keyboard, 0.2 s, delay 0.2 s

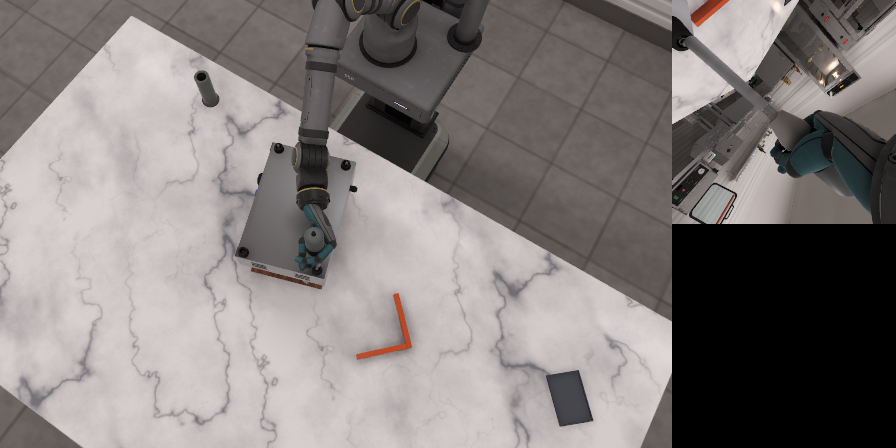R -62 995 249, -54 7 -84, 84 -6 -54, 0, tips 12 38 100, 19 38 102, 3 26 95. Base. Camera 2072, 0 95 32, 100 0 0

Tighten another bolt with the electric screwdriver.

-
